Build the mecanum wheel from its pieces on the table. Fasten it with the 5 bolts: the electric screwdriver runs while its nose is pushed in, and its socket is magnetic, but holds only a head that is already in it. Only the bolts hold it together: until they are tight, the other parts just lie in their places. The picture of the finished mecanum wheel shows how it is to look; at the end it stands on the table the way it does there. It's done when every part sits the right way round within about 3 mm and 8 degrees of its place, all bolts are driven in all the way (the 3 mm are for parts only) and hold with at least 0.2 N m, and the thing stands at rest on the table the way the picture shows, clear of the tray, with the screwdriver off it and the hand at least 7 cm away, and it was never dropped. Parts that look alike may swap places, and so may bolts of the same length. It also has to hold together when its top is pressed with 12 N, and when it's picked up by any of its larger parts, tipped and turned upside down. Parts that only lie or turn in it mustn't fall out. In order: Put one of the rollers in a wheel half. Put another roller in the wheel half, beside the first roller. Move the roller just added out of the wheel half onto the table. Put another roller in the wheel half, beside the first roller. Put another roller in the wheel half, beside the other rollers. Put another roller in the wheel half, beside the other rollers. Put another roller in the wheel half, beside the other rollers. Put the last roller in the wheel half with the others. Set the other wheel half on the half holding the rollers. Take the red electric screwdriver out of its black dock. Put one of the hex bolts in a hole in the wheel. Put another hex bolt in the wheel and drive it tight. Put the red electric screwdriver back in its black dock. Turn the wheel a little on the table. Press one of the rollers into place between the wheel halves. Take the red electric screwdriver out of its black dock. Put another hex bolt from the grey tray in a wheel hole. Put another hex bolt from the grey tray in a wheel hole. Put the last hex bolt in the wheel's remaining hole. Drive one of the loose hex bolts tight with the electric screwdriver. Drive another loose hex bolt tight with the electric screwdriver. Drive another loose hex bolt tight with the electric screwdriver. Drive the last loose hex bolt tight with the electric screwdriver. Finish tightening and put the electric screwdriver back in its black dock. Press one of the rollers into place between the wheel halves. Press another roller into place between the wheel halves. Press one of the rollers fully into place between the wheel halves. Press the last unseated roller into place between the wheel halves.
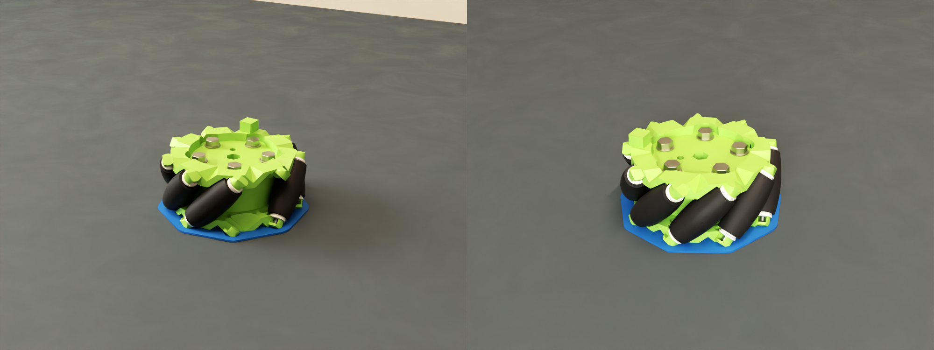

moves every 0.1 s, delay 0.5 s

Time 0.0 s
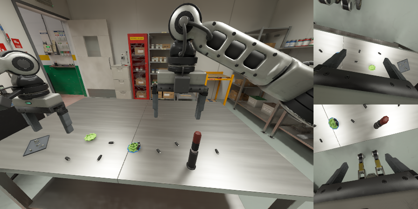C525 R516541318500600500600500492110e577517295 L412559323500600500400500507110e384504257 E505525

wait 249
R499500500 L499500499 B500500505
R496500501500499500500 L496500496500499500500 B500500513
R491500501500497500500 L491500492500497500500 B500500521
R488500501500496500500 L487500490500497500500 B500500529
R487500501500497500500 L487500489500497500500 B500500537
R487500502500497500500 L487500488500496500500 B500500545
R487500501500496500500 L487500487500496500500 B500500552
R488500501500496500500 L488500488500497500500 B500500558
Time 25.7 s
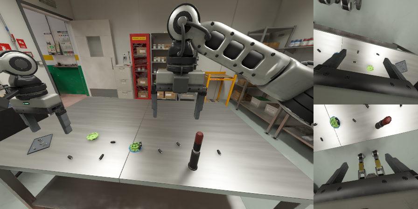C525 R515541318500600500600500493110e577517295 L410559322500600500400500506110e383505257 E505525

R489500500500497500500 L489500489499497500500 B500500564
R490500500500497500500 L490500490499497500500 B500500569
R490500500501497500500 L491501491500497500500 B500500574
R491500500501498500500 L492500492500498501500e494519496 B500500578
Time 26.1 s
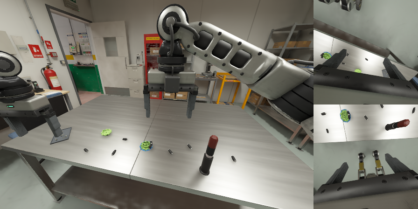C525 R509541319500600500600500499110e573517295 L405559317500600500400500501110e380510253 E505525

R493500500500498500500 L494500493500498501500 B500500580
R495500500 L495500494499498500500 B500500582
R496500500500499500500 L496500495 B500500583
L497500497500499500500e499511500 B500500584
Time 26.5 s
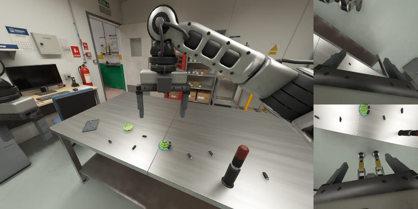C525 R505541319500600499600500504110e569516295 L400559313501600500400501496110e377517250 E505525

R499500500 L499500498 B500500583
B500500581
R501499500 L502499501 B500500579
R503500500 L503500503500501501500e501494503 B500500576
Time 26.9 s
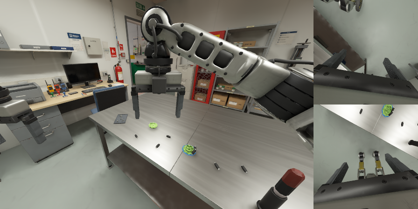C525 R502541319500600500600500506110e567516295 L398559310501600500400501494110e375525249 E505525

R505500500500501500500 L504500505 B500500572
R506500500500502500500 L505500506500502500500 B500500567
R507500500500502500500 L507500507500502500500 B500500561
R508500500500502500500 L508500508500502500500 B500500555
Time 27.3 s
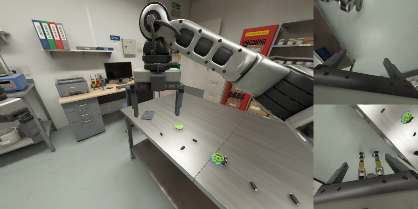C525 R501540319500600500600500506110e565515295 L397558309501600500400501493110e374527249 E505525

R510500499500503500500 L509499509500503500500 B500500548
R511500499500503500500 L510499510500503500500 B500500541
R511500499500503501500 L511500511500503500500 B500500534
R512501499500503500500 L512500511500503500500e509479509 B500500526
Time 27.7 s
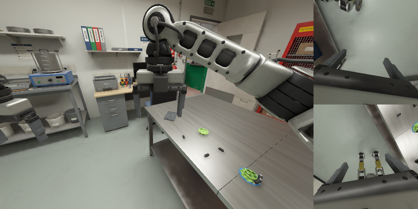C525 R504540319500600500600500504110e566516297 L400559312500600500400500495110e375522247 E505525

R513501499500504500500 L512500512500504500500 B500500517
R513500499500504500500 L513500512500504500500 B500500509
R513500499500504500500 L514500512500504500500 B503500503
R512500499500503500500 L512499510500503500500 B512500500
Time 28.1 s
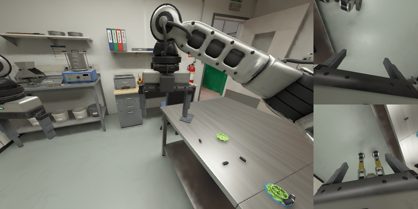C525 R507540319500600500600500501110e569516296 L403559315500600500400500499110e377516250 E505525

R508500500500502500500 L508500508500502500500 B525500499
R504501502 L505501507e505492503 B538500499
R501501502 B548500499
B555500500
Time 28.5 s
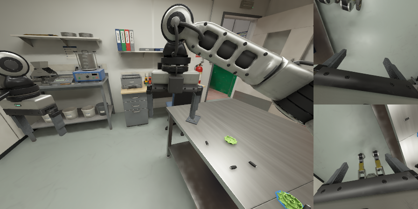C525 R513541318500600500600500495110e574517296 L408559320500600500400500505110e380509253 E505525

B561500500
L499501500 B564500499
R501500501 L500501501 B565500499
R501500500 B564500499
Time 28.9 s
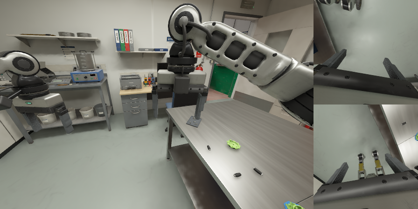C525 R516541318500600500600500493110e577518293 L412559323500600500400500507110e383504254 E505525

B559500499
B552500499
R499500499 L499499498 B544500500
B534500500
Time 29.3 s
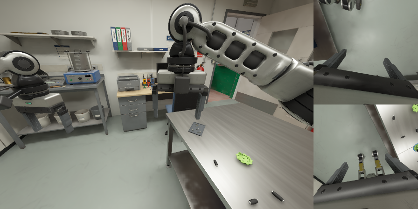C525 R516541318500600500600500493110e576518292 L412559323500600500400500507110e383504253 E505525

L500500499 B521500500
R500499498 B509500499
R501498497500501500500 L501499499 B501500497
R503499498 L503499501500501500500 B500500491
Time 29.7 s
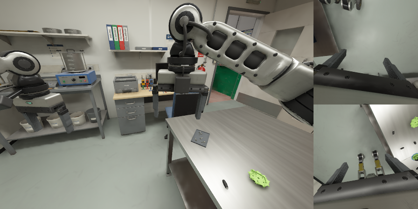C525 R516541318500600500600500493110e577518293 L412559323500600500400500507110e384504254 E505525

R506500499500502500500 L507500505500502500500 B501500484
R510501500500503500500 L510500509500503500500 B502500476
R512500499500503500500 L512500510500503500500 B502500469
R511500497500503500500 L513500509500503500500 B502500462
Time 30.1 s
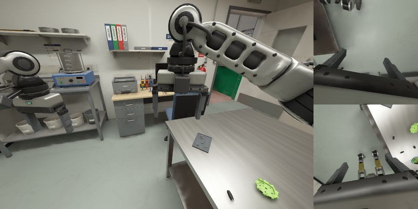C525 R516541318500600500600500493110e577518295 L412559323500600500400500507110e384504257 E505525

R511500497500503500500 L512500509500503500500 B503500456
R510500498500503500500e511498495 L512500509501503500500 B503500450
R510500498500503500500 L511500508501503500500 B503500445
R510500498500503500500 L511500507500503500500 B503500439
